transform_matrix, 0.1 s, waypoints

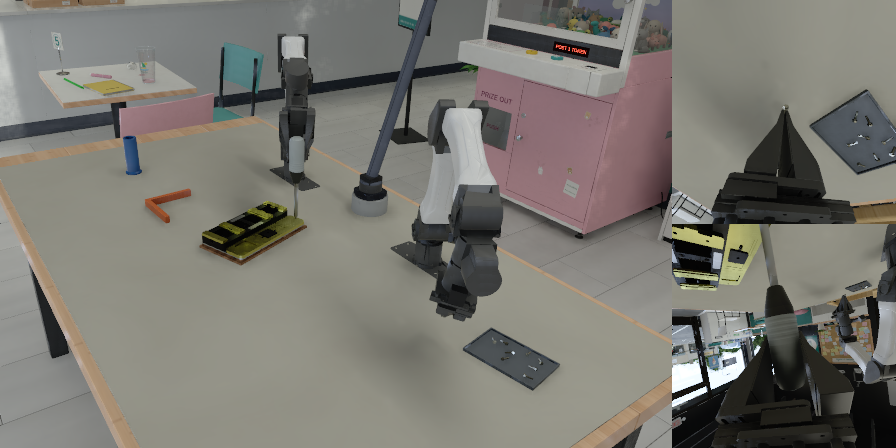R 221 -26 188, 45 74 -51, -86 51 -1, 37. L 231 525 57, 10 -16 -98, -66 73 -18, 2. Camera 965 1171 723, -52 -72 -45, -82 58 3
right matrix: -0.250 -0.858 0.449 0.221 -0.442 0.513 0.736 -0.026 -0.862 -0.014 -0.508 0.188; gripper: 0.037
left matrix: -0.746 -0.658 0.097 0.231 -0.665 0.731 -0.155 0.525 0.031 -0.180 -0.983 0.057; gripper: 0.002

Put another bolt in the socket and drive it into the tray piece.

right matrix: -0.252 -0.856 0.450 0.221 -0.441 0.516 0.734 -0.026 -0.861 -0.013 -0.508 0.186; gripper: 0.027
left matrix: -0.708 -0.694 0.128 0.243 -0.701 0.670 -0.245 0.484 0.084 -0.263 -0.961 0.062; gripper: 0.000
